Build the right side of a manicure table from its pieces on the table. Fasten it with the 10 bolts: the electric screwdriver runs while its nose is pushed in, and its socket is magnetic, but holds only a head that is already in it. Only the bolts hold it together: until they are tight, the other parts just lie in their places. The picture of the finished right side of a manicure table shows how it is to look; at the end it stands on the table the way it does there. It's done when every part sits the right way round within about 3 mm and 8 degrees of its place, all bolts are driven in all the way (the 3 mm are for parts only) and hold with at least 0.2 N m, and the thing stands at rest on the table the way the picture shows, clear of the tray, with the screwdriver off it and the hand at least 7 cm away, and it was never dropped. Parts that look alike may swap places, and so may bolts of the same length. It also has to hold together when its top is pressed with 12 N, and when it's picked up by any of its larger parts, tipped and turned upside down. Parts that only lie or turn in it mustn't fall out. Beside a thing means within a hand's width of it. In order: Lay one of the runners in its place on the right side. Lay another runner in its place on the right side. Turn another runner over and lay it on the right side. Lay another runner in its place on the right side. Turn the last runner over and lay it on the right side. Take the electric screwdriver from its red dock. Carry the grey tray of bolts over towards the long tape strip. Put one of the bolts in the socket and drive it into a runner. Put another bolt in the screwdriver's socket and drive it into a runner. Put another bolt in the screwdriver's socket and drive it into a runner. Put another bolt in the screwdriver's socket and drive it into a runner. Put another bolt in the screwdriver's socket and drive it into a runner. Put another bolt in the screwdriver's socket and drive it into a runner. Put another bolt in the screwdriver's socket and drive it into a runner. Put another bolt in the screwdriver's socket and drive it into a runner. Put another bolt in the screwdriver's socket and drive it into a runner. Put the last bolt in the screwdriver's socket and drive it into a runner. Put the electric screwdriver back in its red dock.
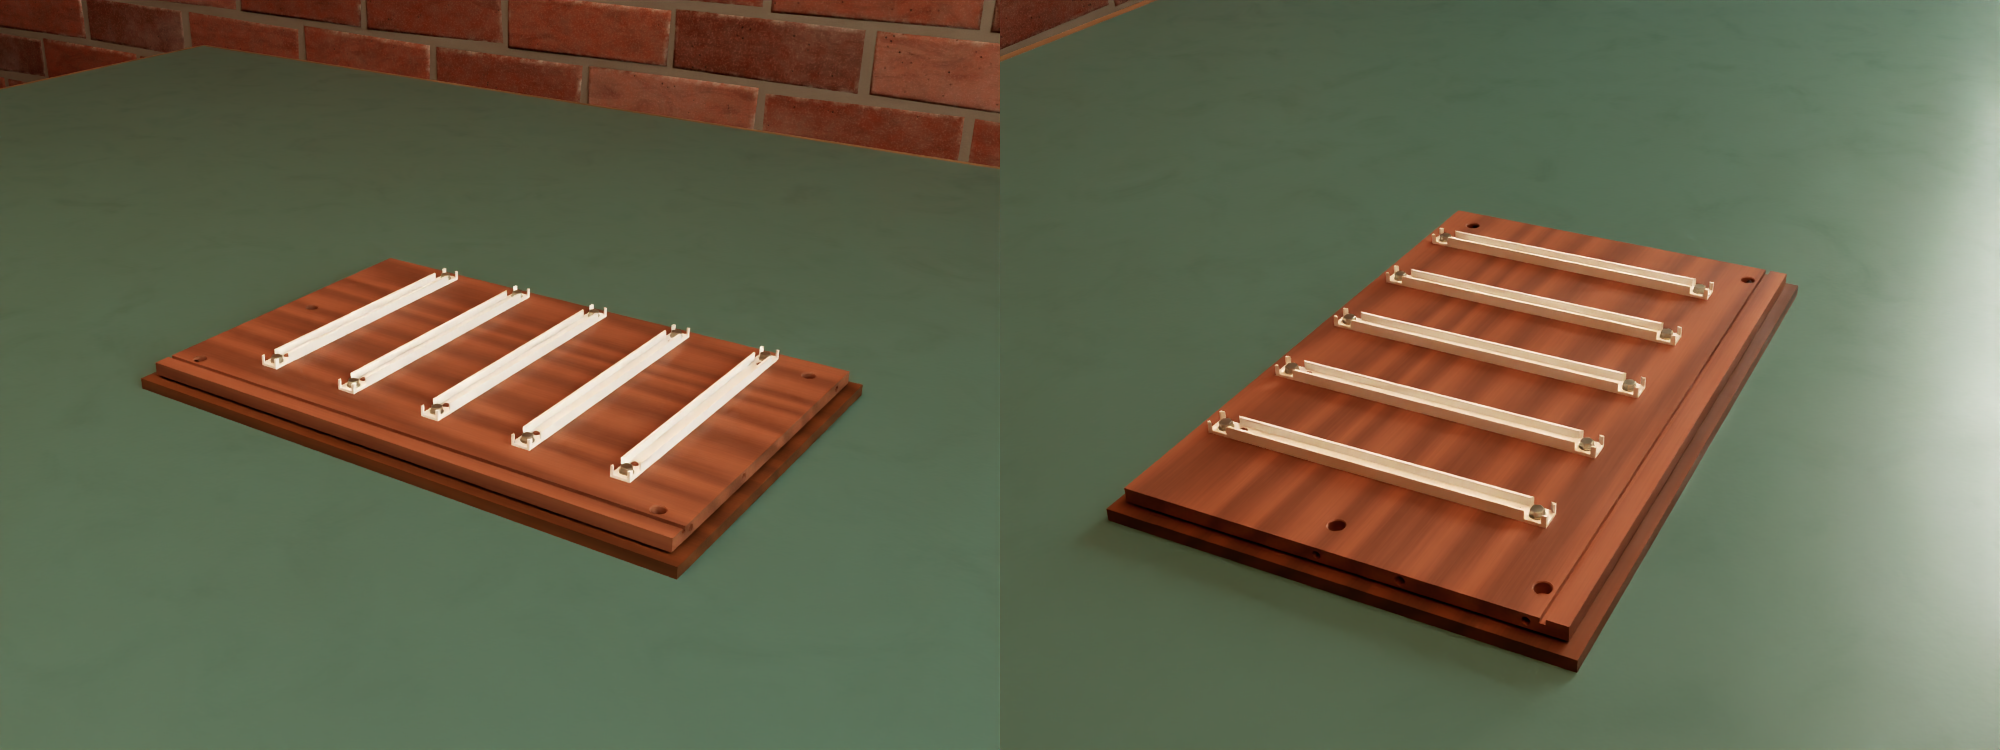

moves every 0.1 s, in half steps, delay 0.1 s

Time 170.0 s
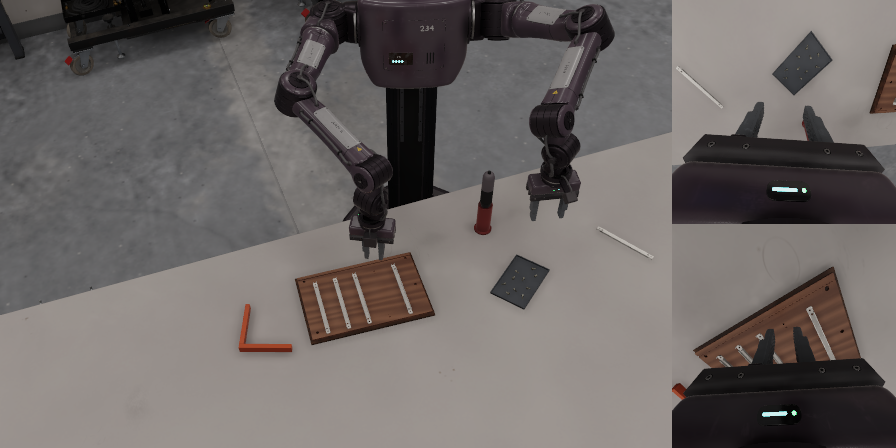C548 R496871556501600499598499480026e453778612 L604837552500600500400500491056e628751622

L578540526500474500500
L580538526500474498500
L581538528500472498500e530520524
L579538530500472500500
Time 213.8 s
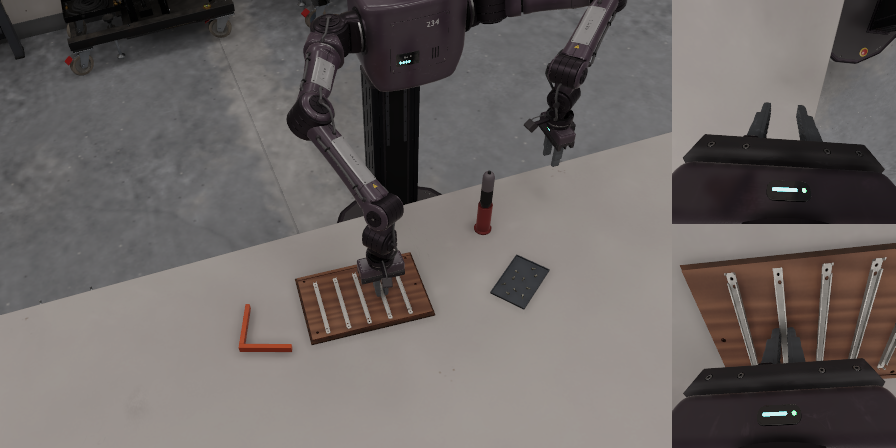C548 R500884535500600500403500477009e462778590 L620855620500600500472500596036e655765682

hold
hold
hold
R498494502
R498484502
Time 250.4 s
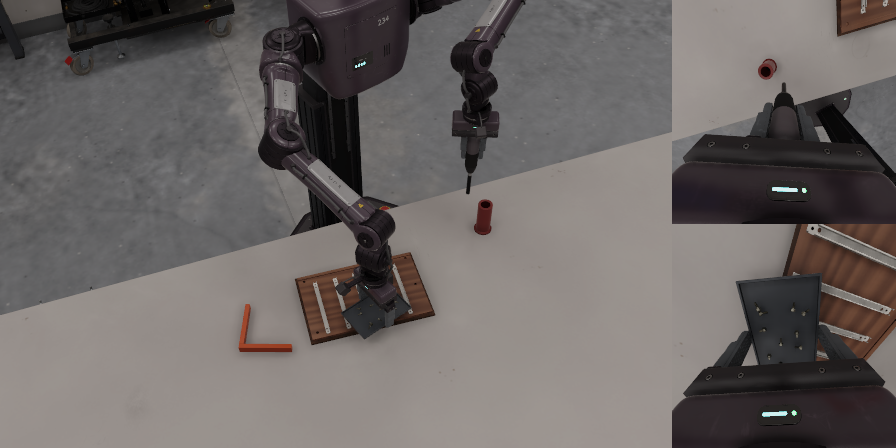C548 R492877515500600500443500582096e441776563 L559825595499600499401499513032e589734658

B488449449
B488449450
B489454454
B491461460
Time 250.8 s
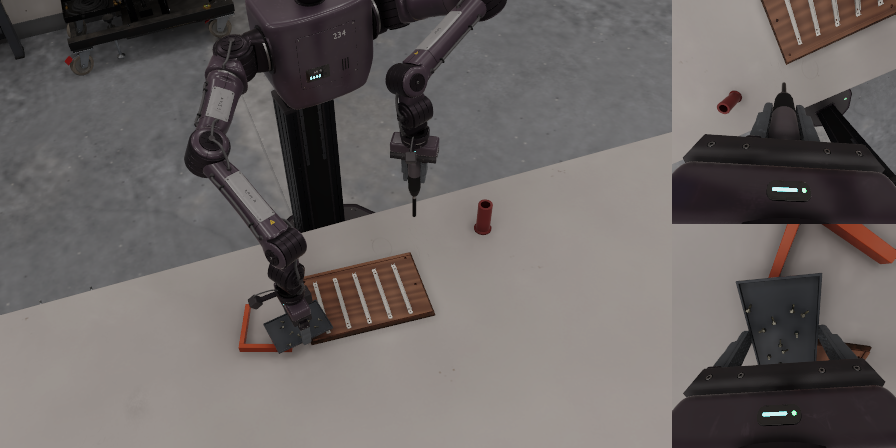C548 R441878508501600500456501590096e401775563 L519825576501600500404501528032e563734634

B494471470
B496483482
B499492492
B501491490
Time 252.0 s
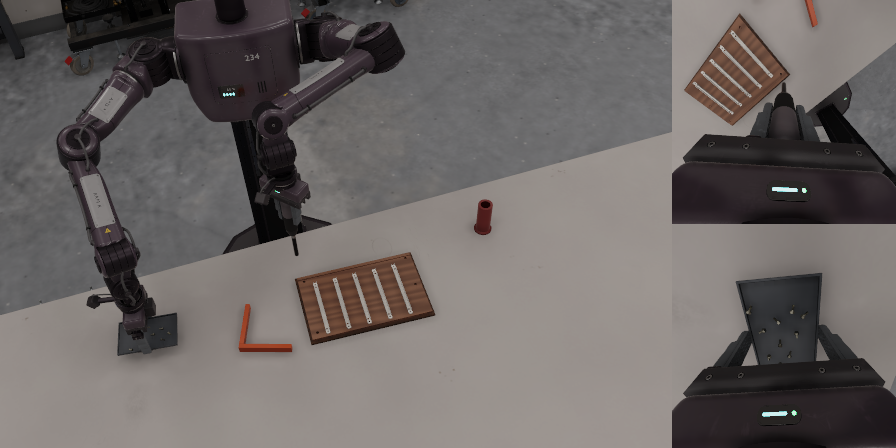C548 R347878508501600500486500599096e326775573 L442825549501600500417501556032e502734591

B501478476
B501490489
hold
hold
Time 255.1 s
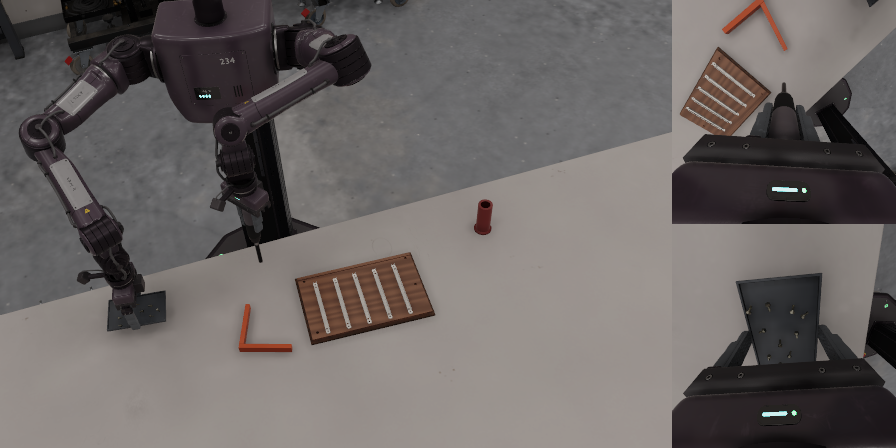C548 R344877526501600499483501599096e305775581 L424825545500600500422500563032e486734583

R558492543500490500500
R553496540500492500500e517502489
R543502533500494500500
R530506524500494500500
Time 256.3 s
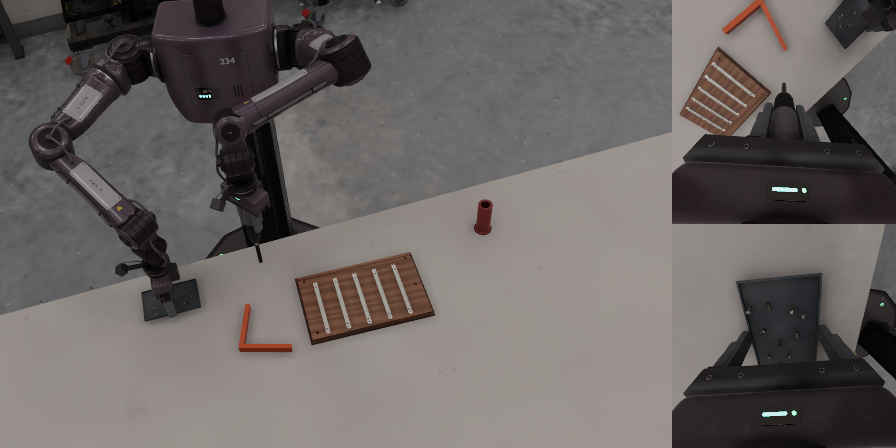C548 R361886538501600500474500596096e310781579 L424825545500600500422500563032e486734583

R500496502
R502496502
R502496502
hold
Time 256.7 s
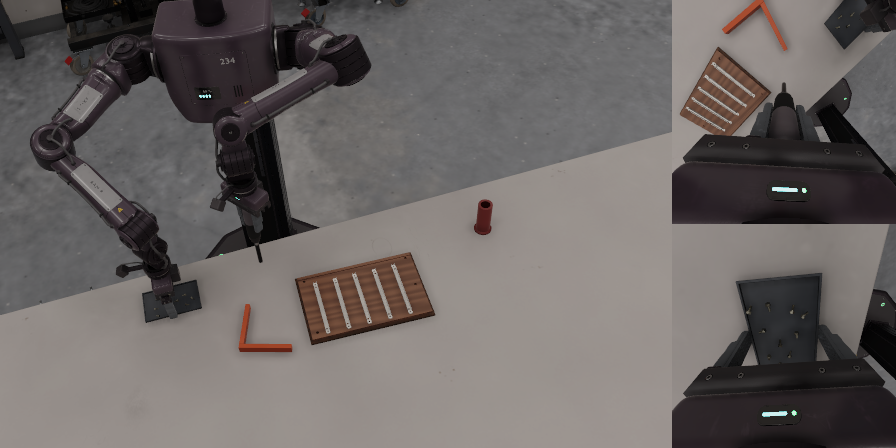C548 R361887538501600500474501596096e310781579 L424825545500600500422500563032e486734583

R500494502
hold
R500494504
hold
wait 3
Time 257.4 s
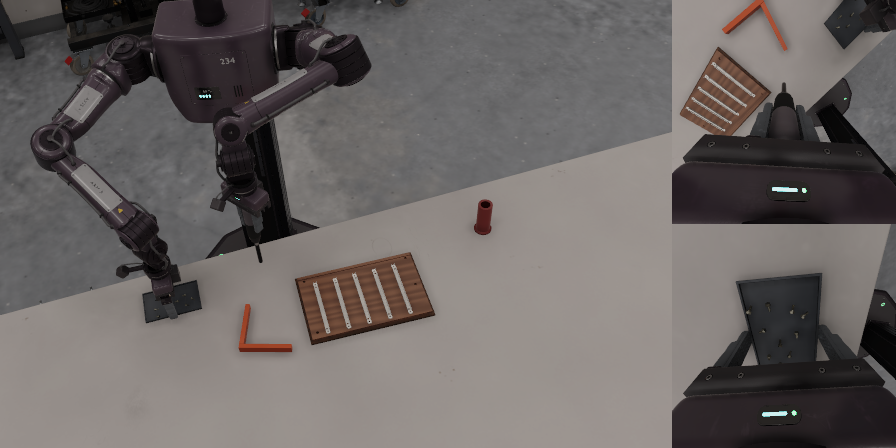C548 R361887539501600500474500596096e310781579 L424825545500600500422500563032e486734583

hold
hold
hold
hold
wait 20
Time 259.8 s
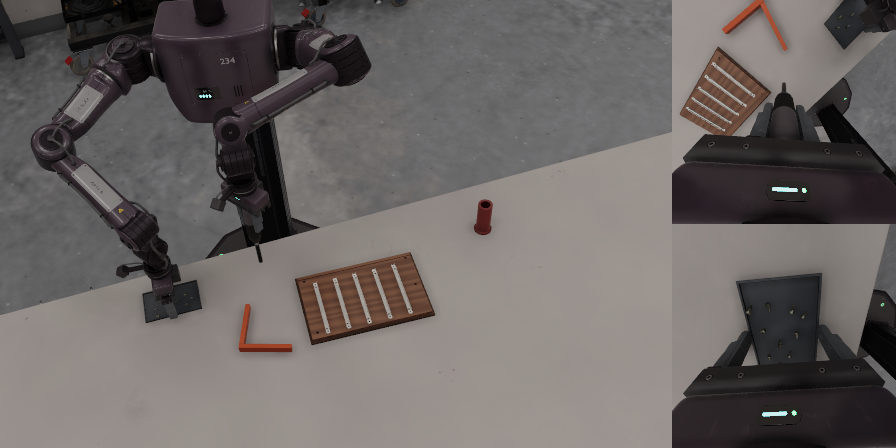C548 R361887539500600500474500596096e310781579 L424825545500600500422500563032e486734583

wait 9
R502500502500500500514
hold
hold
hold
hold
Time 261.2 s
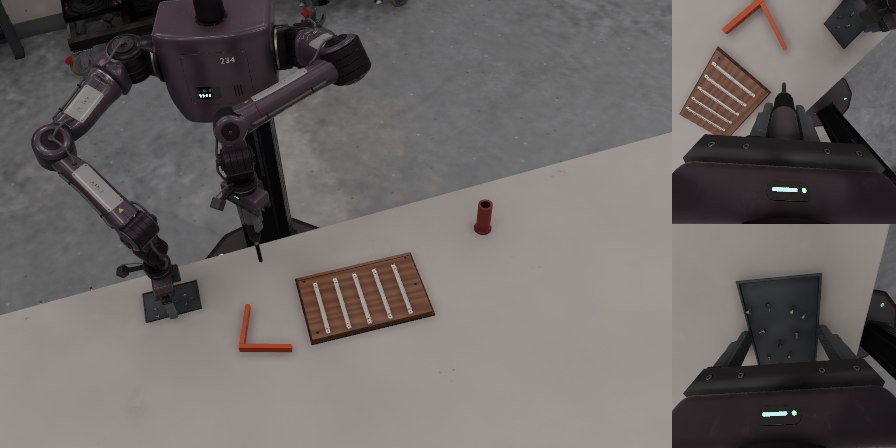C548 R361887539500600500474500596096e311782579 L424825546500600500422500563032e486734583

hold
R498498504
R498492504
R500482502
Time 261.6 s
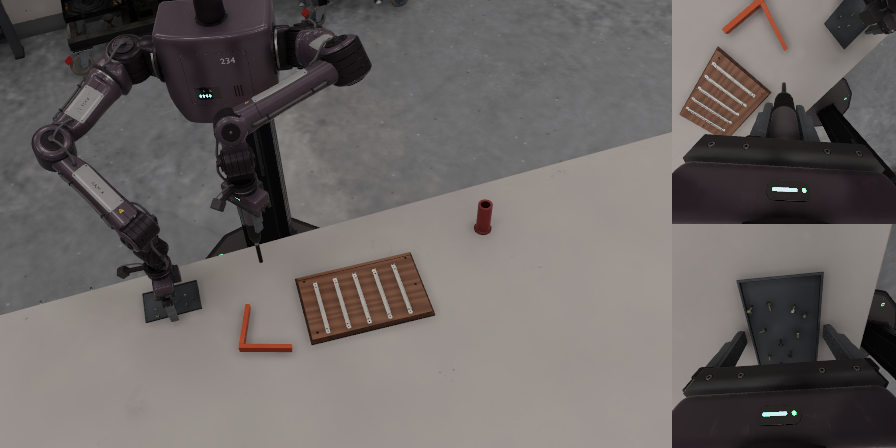C548 R361888538500600500474500596110e310782579 L425825545500600500422500563032e486734583

R500468500
R498456500e494474498
R500448502500496500500
R500442502498492500460
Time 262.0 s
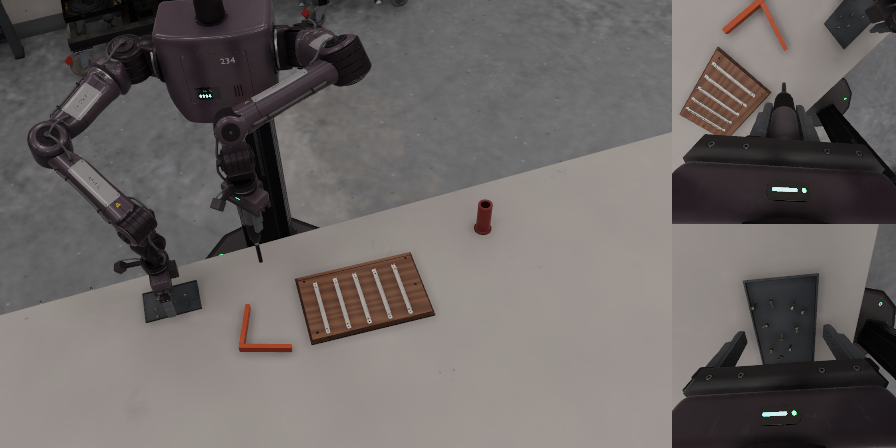C548 R361881538501600500474500596110e309778579 L425825545500600500422500563032e486734583

R500452502500480500460
R500468502500464500460
R502484502500446500500
R502494502500434500460
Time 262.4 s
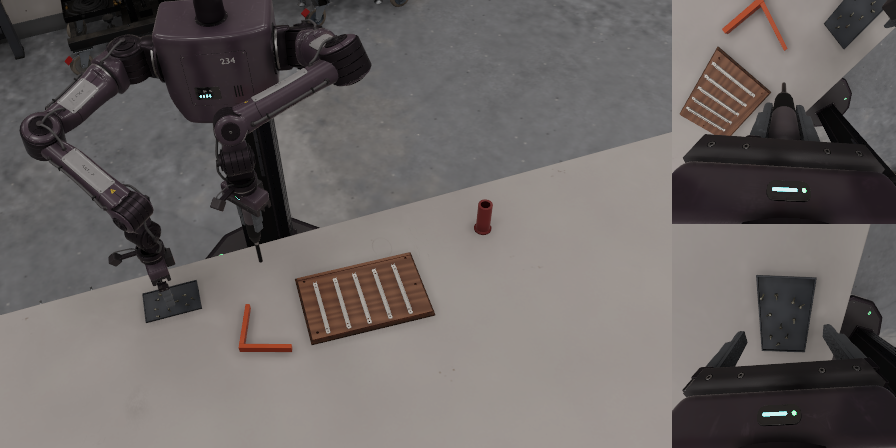C548 R361871538501600499458501591108e307773580 L424825546500600500422500563032e486734583

R500502502500428502460
R500504502500426502460e513484491
R502504502500424500460 Le496500496
R502500502500424500460e511486493
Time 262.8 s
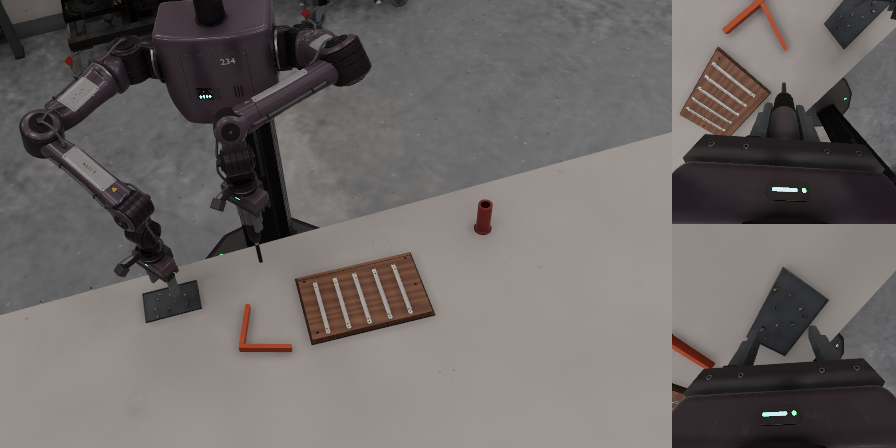C548 R361872538500600500417500556062e308770579 L424825546500600500422500563032e486735583

R500502502500424500461
R500506504500424500500
R502502500500424500500
R500504502500424502500
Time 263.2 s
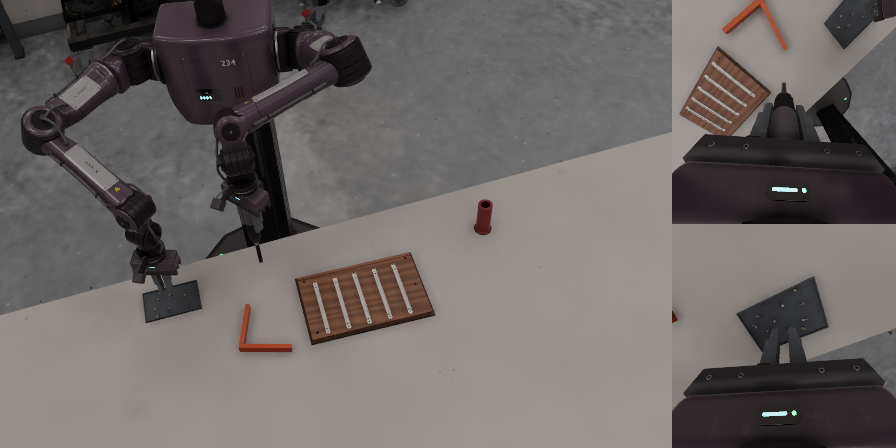C548 R361873538500600500400500500007e309767578 L425825545500600500422500563032e486735583

R500504502500424500500
R500504502500424500500e517484491
R502504502500424500500
R502504504500424500500
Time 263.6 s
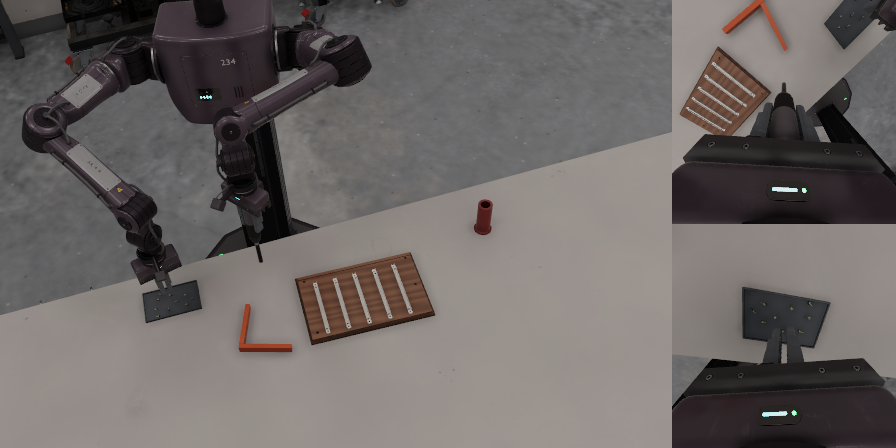C548 R361874538500600500417500444007e312763576 L425824545500600500422500563032e486734583

R498504504502424502500e508504495
R500502502500424502500
R500506502500426500500e508502495
R500506502502430500500e506510498 Le496506500
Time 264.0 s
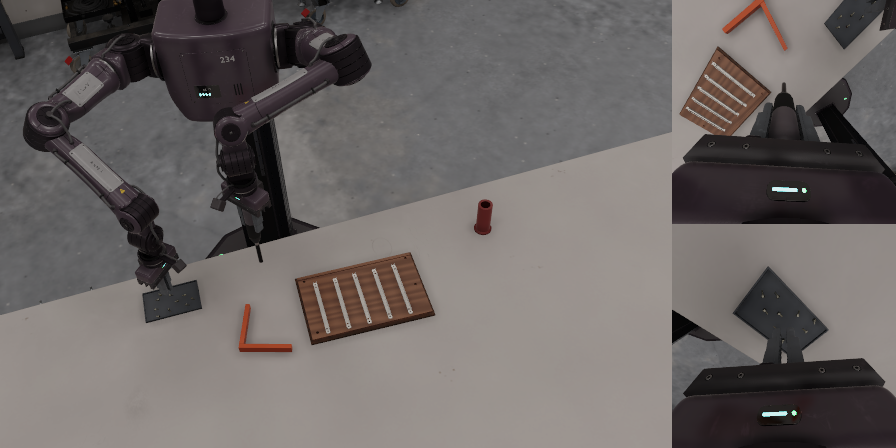C548 R361875538499600500463499407007e314762575 L425825545500600500422500563032e486734582

R498512502502442500500
R498518502500454500500e510514495
R502518500500472500500e508520495
R500522502500488500500
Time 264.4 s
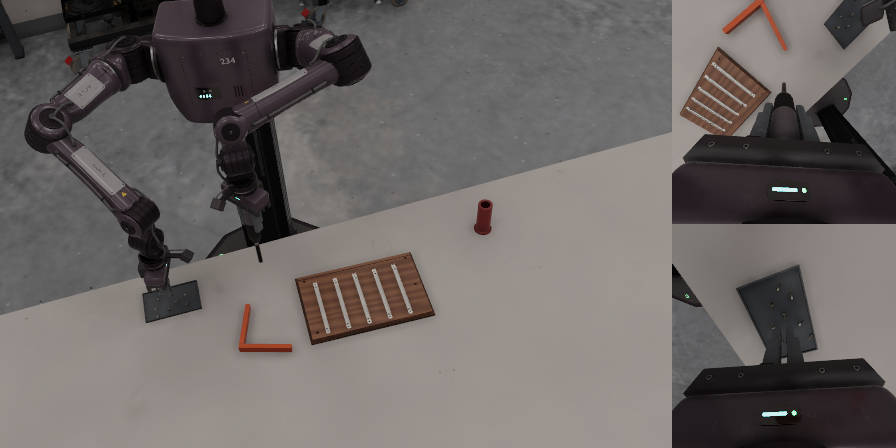C548 R361878538499600500508500400007e314764575 L424824545500600499422500563032e486734583

R500514502
R502506502
R500502504500500500500
hold
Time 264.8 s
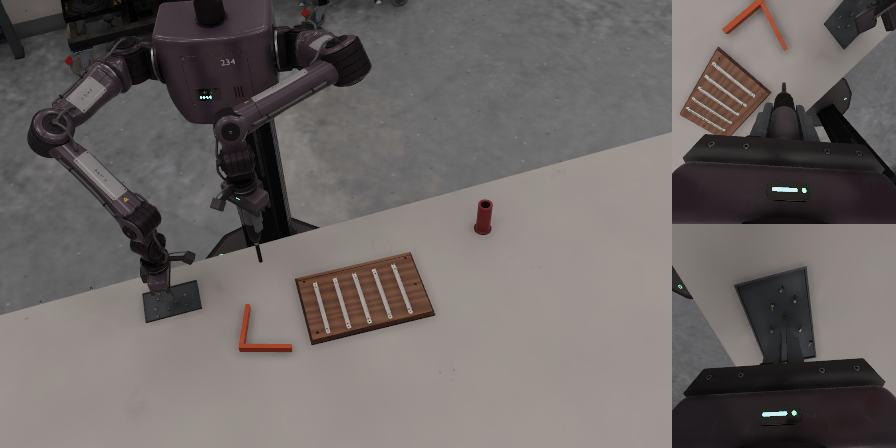C548 R361882538499600500513500401007e315767575 L424825545500600500422500563032e486735583

R500498502
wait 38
R502500502
R504502502
R504504502
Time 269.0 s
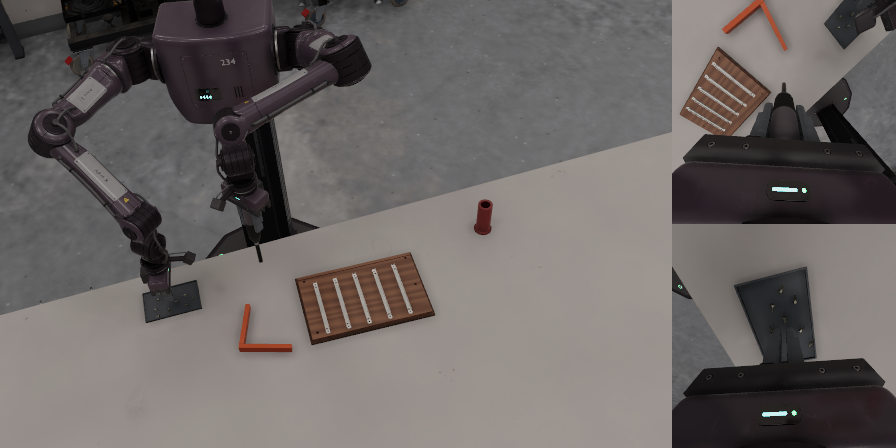C548 R361882538499600500513500401007e315767575 L425825545500600500422500563032e486735583

R504508500
R504510500
R502510502
R502510502
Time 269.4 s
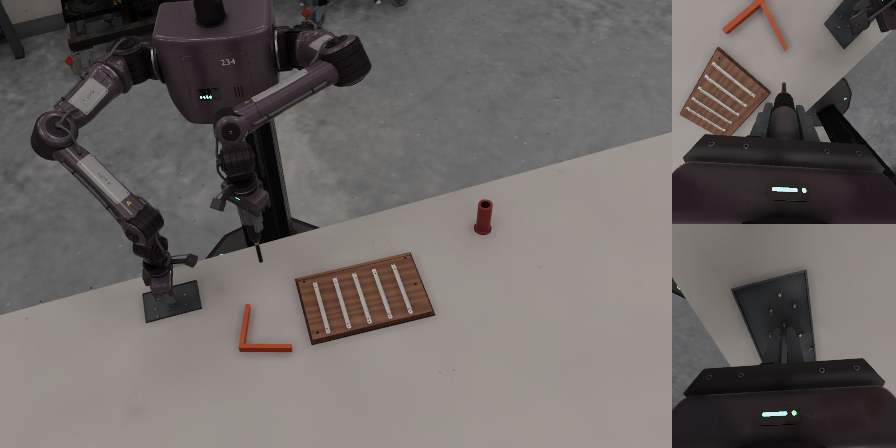C548 R362885538499600500513500401007e316768574 L425825545500600500422500563032e486735583

R502508502
R502506502
R500504502
R500502502
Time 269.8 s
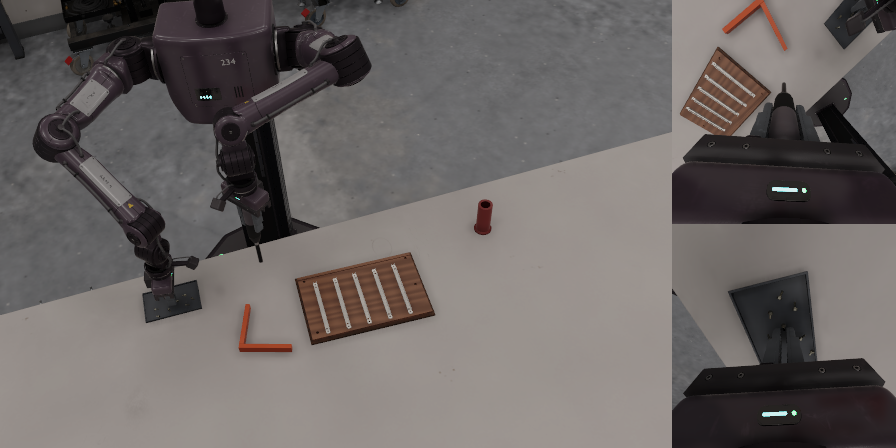C548 R362887538499600500513500401007e317770574 L425825545500600500422500563032e486735583

R500502502
hold
R500500502
hold
R500502502
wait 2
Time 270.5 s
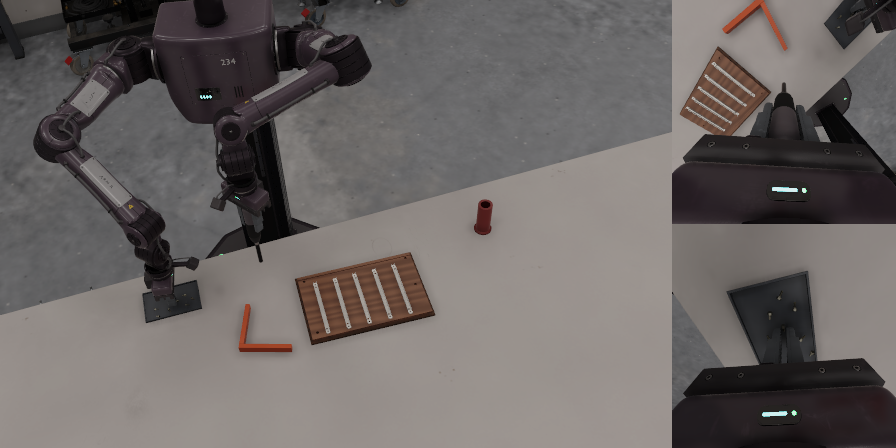C548 R362887538499600500513500401007e317770573 L425825546500600500422500563032e486735583

hold
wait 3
R500502502498500502500
hold
hold
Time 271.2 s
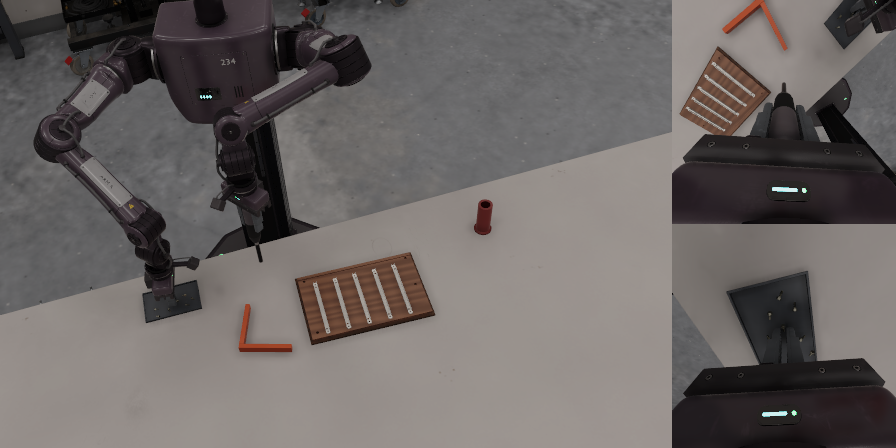C548 R362887538498600499513500401007e318770573 L425825546500600500422500563032e486735583

hold
hold
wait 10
R500502504500500500493
hold
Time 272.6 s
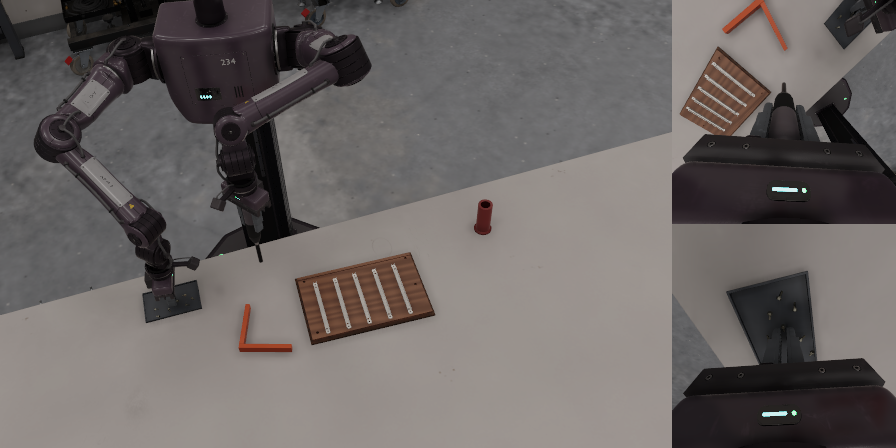C548 R362887538498600499513500401007e318770573 L425825546500600500422500563032e486735583

hold
hold
R500502502
hold
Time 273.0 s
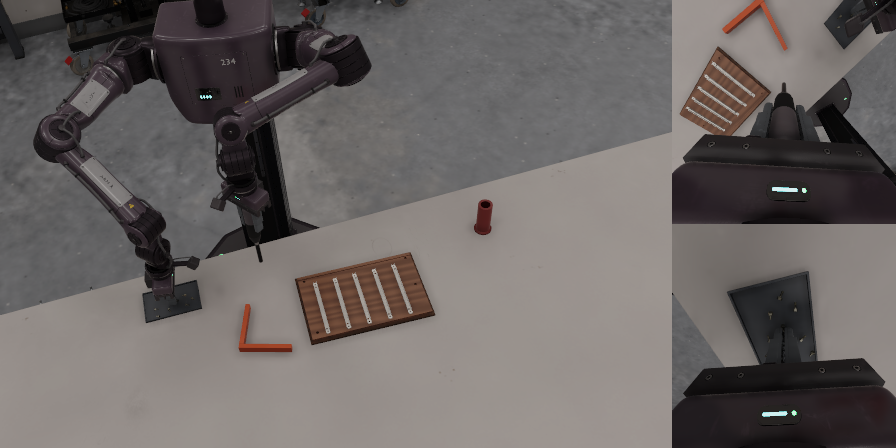C548 R362887538498600499513500401002e317770573 L425825546500600500422500563032e486735583

hold
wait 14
R500498502 L494498500
R500490500 L484498497e478492496
R500478500 L469498494e461486493
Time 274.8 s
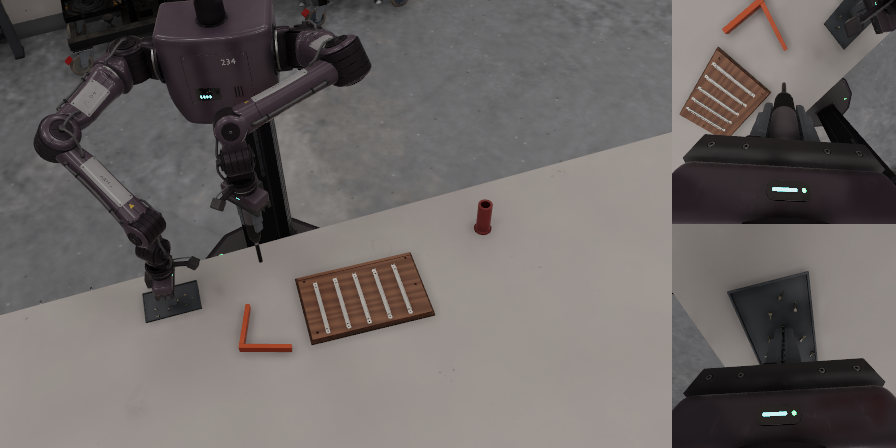C548 R362887538498600500513500401002e318770573 L424825545500600500422500563032e486735583

R502468502500500498500 L457498491
R510466505495504490500 L453500488e449500486
R520466504491510483500 L453504488
R535472507488514473500 L465506491
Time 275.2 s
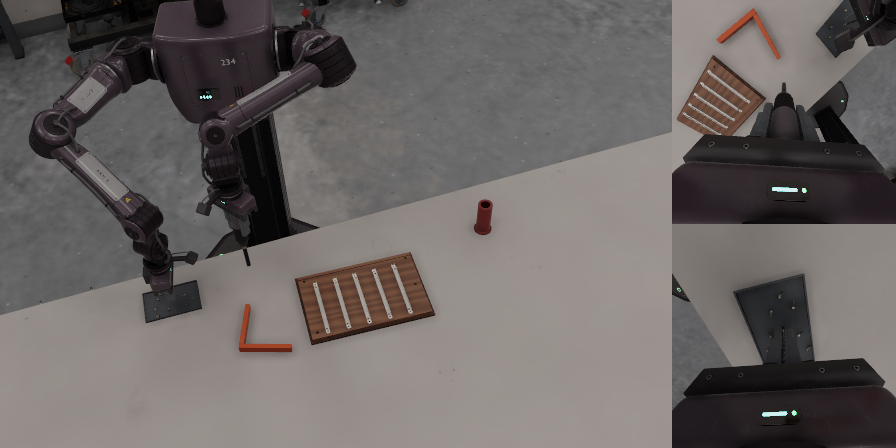C548 R363881538501600498512498401002e314767575 L416825543500600500422500563032e476733581

R549478508485518463500 L482508495
R559482511482522453500 L494508500
R561484513482524447500 L500506502
R561484513483524445500 L502504502
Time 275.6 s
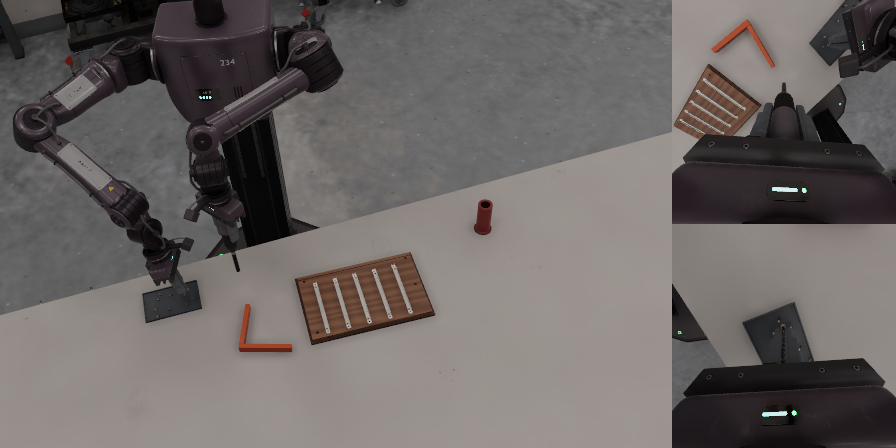C548 R373876539527595485496486401002e301769583 L410828541500600500422500563032e471735579

R563484511485522445500
R561482511487520445500
R559480511489520443500e481546532 L502498502
R557480513491518441500 L502498504
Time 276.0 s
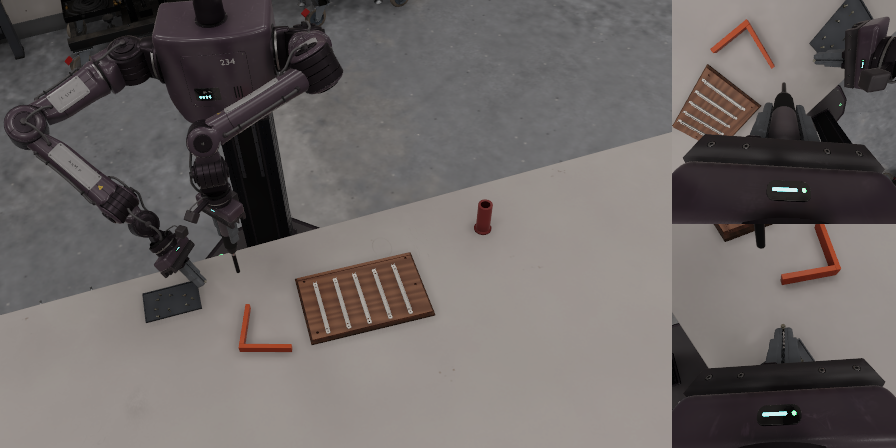C548 R386872541559575468472482406002e291778595 L410828541500600500422500563032e471735578

R557478515493514440500
R557480509494512448500
R559490505494508456500
R556496497495504468500
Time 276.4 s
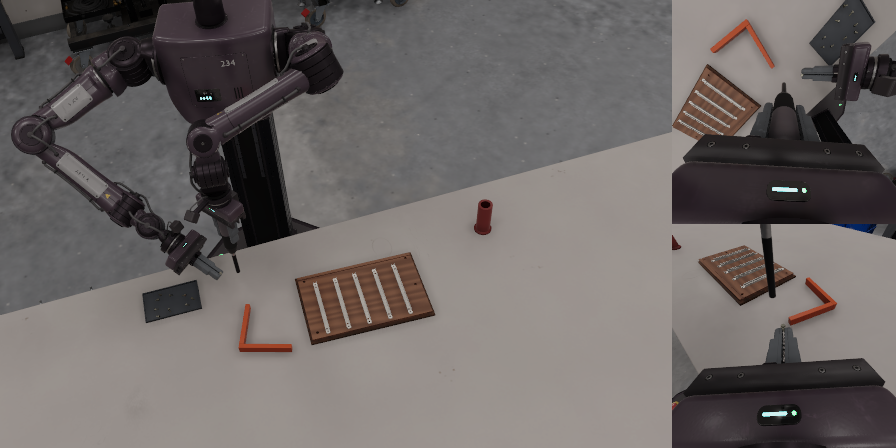C548 R398868543579543457455494411002e291790598 L410828541500600500422500563032e471736579

R546500492499504482500
R533500491499502492500
R522504494
R512502497
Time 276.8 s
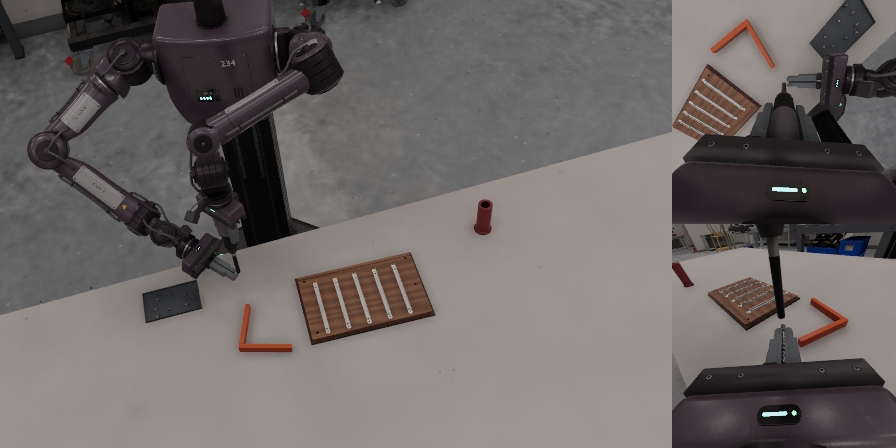C548 R408868542584529454452500412002e297799596 L410829541500600500422500563032e471736579

hold
R502498502
hold
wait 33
L500500502
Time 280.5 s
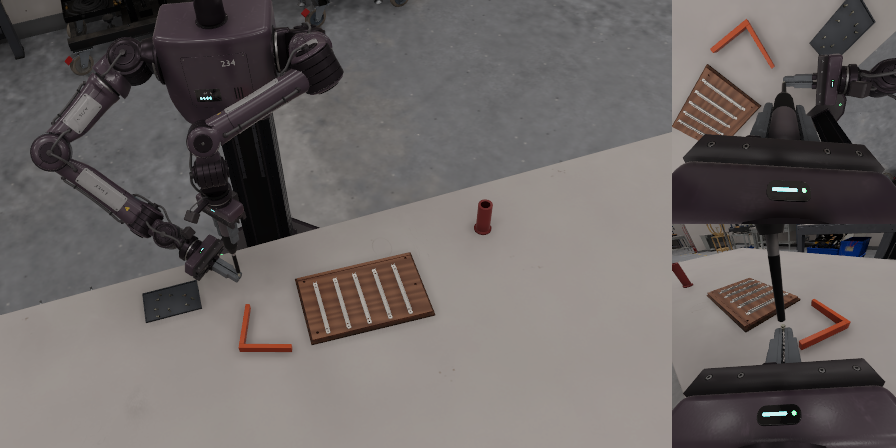C548 R410868541584529454452500412002e298800595 L410829541500600500422500563032e471736579

L500502500
L500504500
L500506502
L502508502
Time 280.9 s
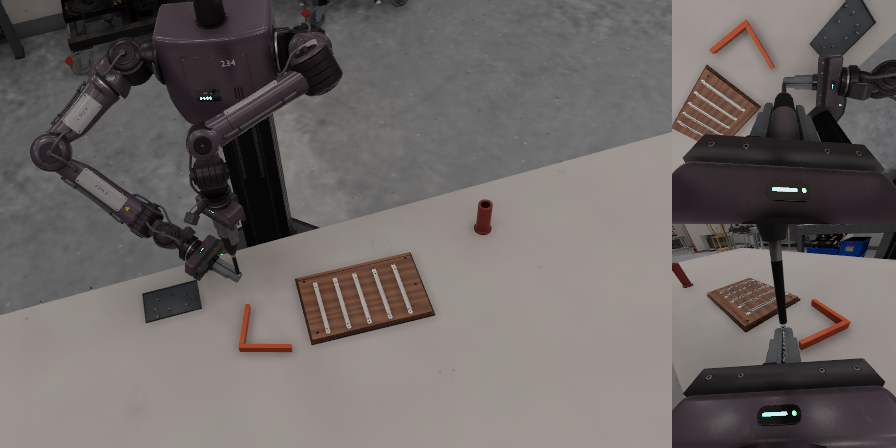C548 R410868541584529454452500412002e298800595 L409830541500600500422500563032e470736578

L504506502
hold
L502500504
hold
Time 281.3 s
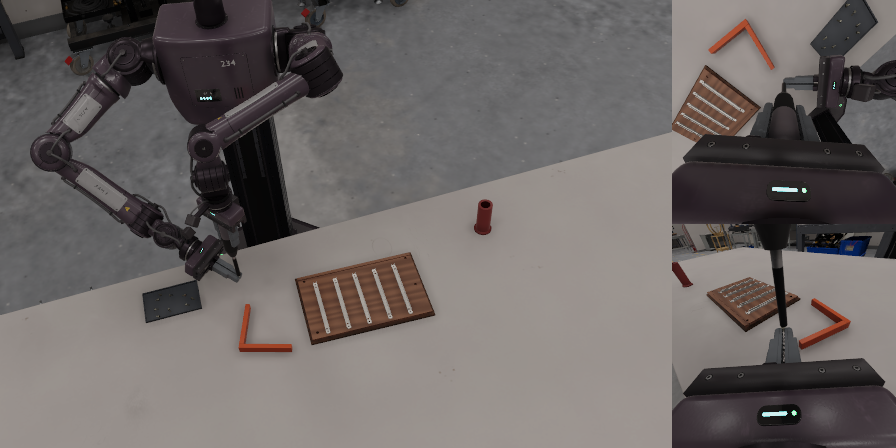C548 R410869541584529454452500412002e298800595 L410831540500600500422500563032e471737578

hold
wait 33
L502498504
L502496504
hold
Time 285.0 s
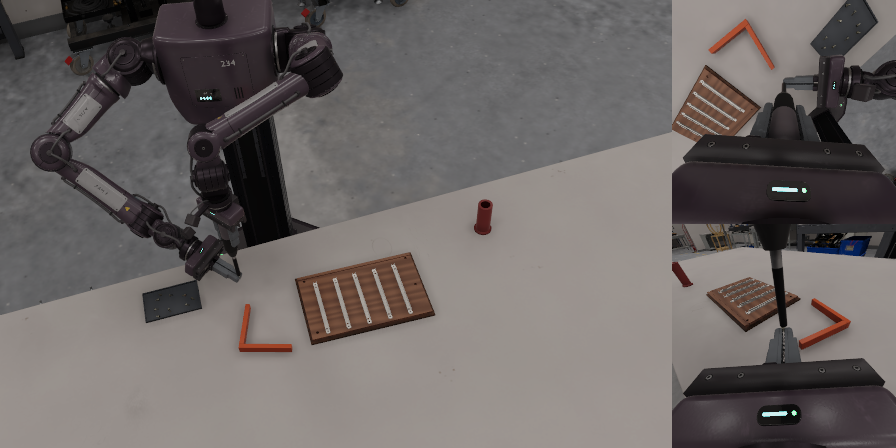C548 R410868541584529454452500412002e298799595 L410831541500600499422500563032e471737578

hold
hold
L500500504
hold
L498498504
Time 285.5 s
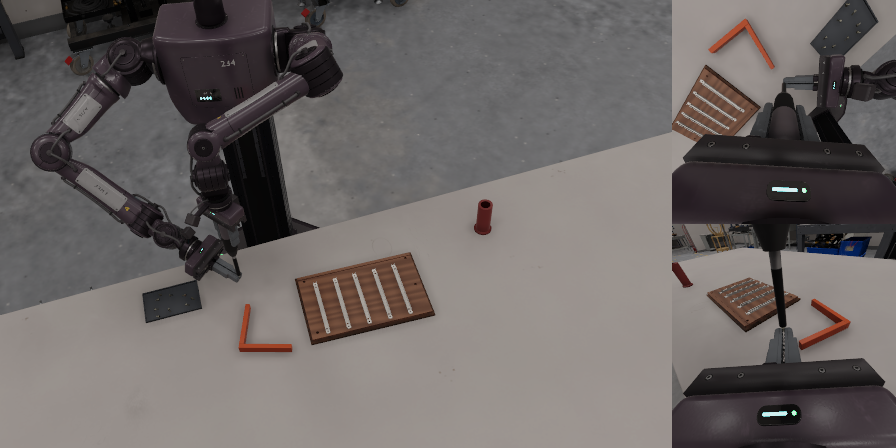C548 R410868541584529454452500412002e298799595 L410831541500600499422501563032e471737578

L500498504e496496496
L502500504
L502502502500506502500
L502502502500516502500
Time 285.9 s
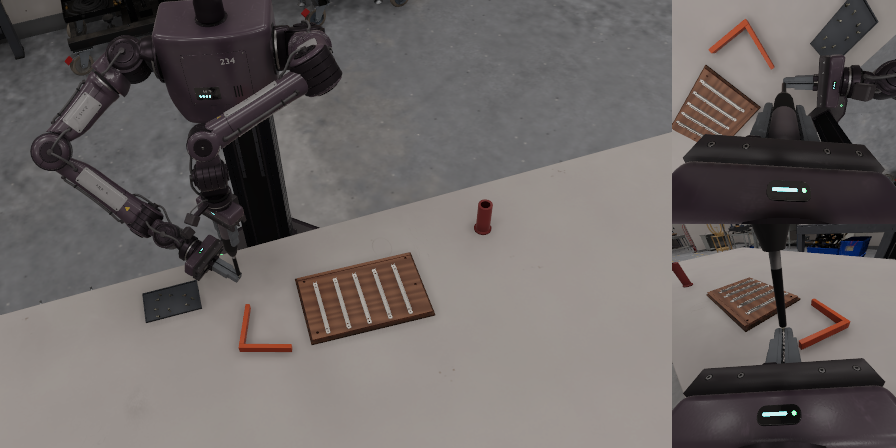C548 R409869541584529454452500412002e299799595 L410831541500600499422501563032e470736578

L500498502500524502500
L500498502500528500500
L500500504500528500500
L502500504500526502500
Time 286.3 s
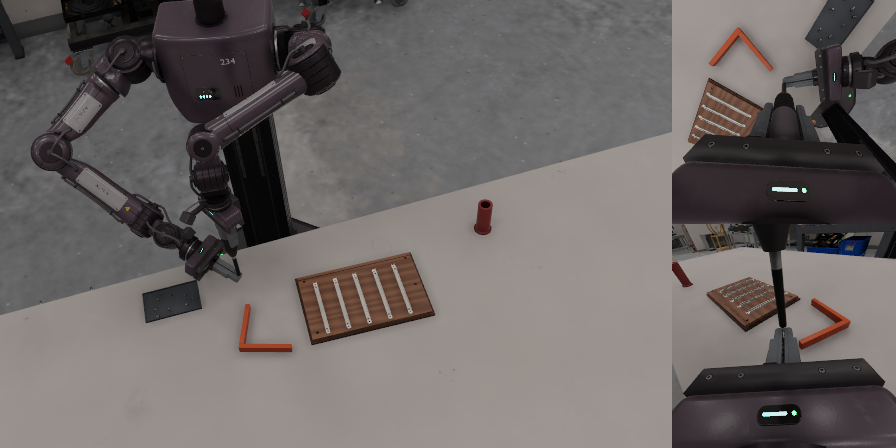C548 R410869541584529454452500412002e299799595 L409831541501600500435501576032e469735578

L502500504500526502500
L502498504500526502500e492492505
L502498504500528502500
L500498504500528502500
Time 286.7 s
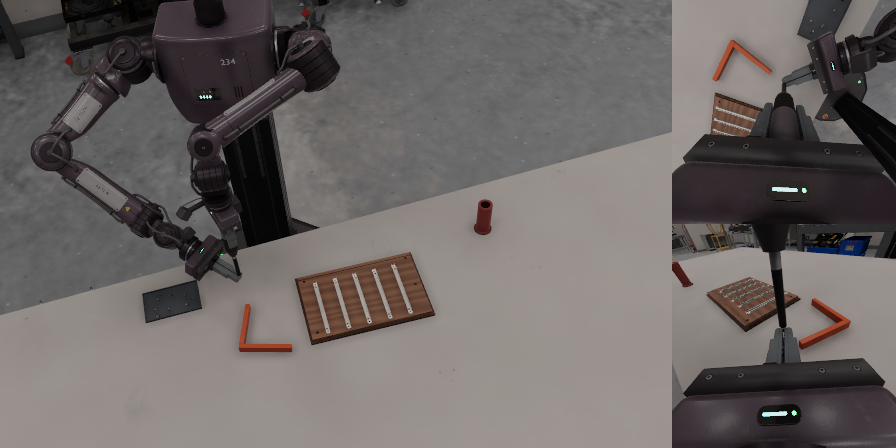C548 R410869541584529454452500412002e299799595 L410831541500600499453501588032e469734579

L500500502500526500500
L500500502500526500500
L502500502500526502500
L502500504500526502500
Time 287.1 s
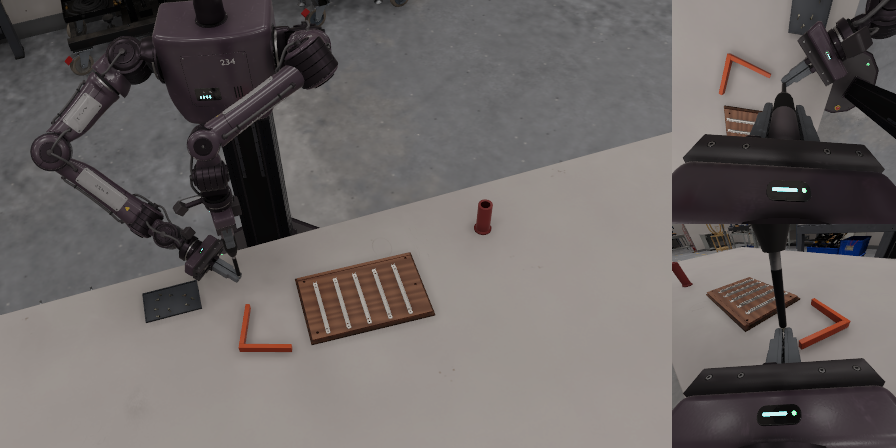C548 R409869541584529454452500412002e298799595 L409831541500600499472501596032e468732580

L502498504500526500500
L500498504500528500500
L500500502500526502500
L500500502500526502500e492494503
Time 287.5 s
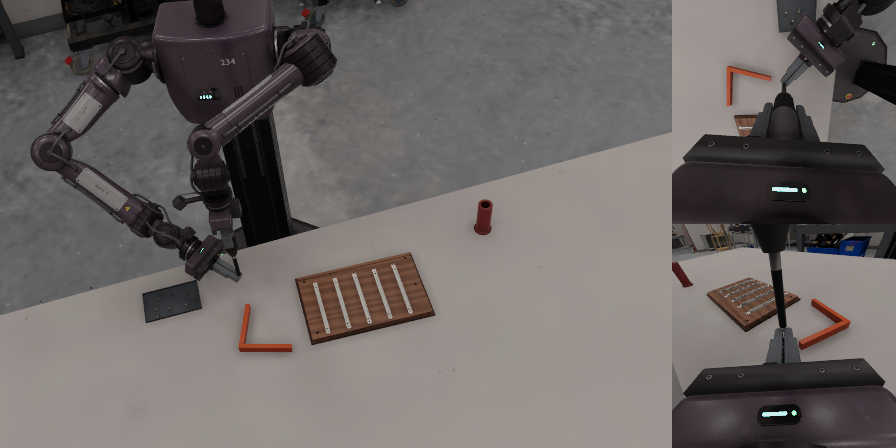C548 R410868541584529454452500412002e298799595 L409831541500600499493501600032e468731580

L502498502500526500500
L502498504500528500500
L502498504500526502500
L502498502500526502500
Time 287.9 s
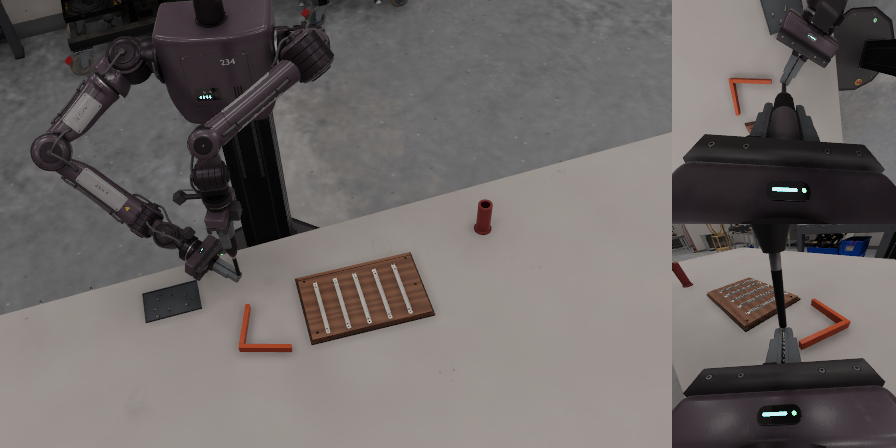C548 R410868541584529454452500412002e298799595 L409831541500600499514501599032e466729581

hold
L500500504500490500500
L500500504500482500500
L502498504500496502500
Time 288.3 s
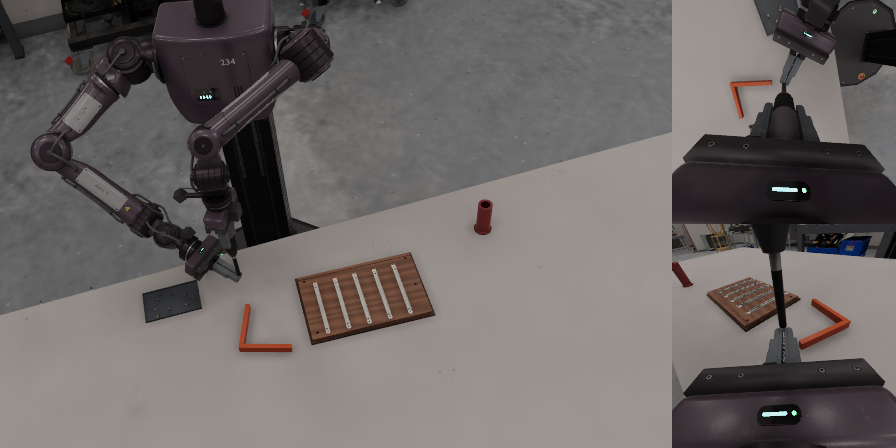C548 R410869541584529454452500412002e298799595 L409831541500600499517501599032e466729581

L502498504500506502500
hold
hold
hold
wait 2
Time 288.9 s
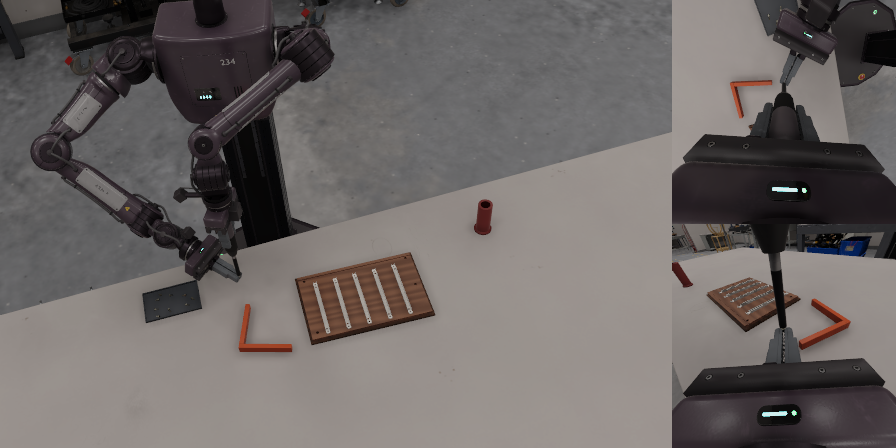C548 R410868541584529454452500412002e298799595 L409831541500600499518501598032e467729581

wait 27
L502496502
hold
L500496504
L500496504
hold
hold
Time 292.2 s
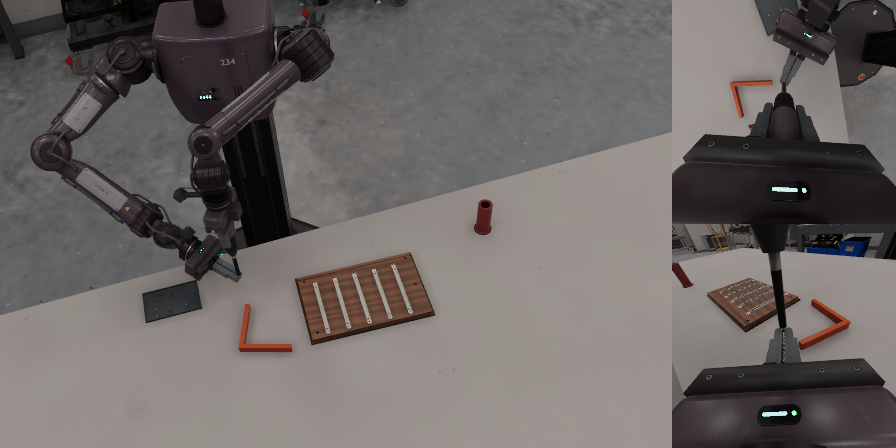C548 R410868541584529454452500412002e298799595 L409831541500600499518501598032e466729581

hold
hold
hold
hold
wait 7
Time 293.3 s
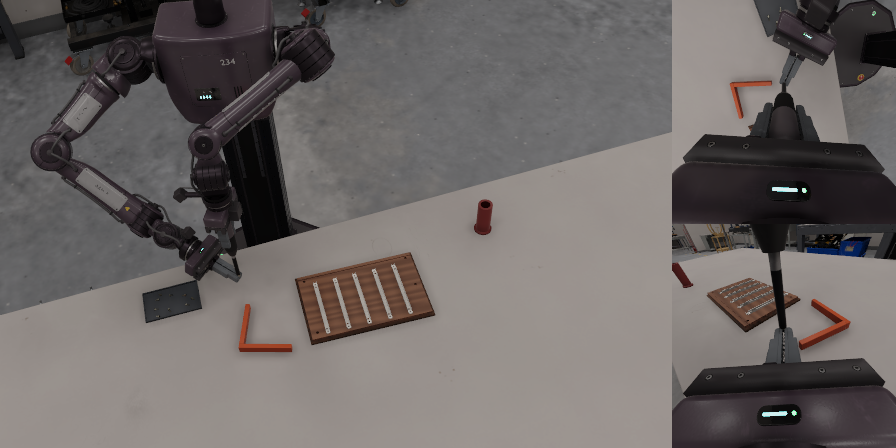C548 R410868541584529454452500412002e298799595 L409831541500600500518500598032e467729581

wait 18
L502496502
L502494502
L502492502
L502492504
L502496504500492500500
L502502504500482500500
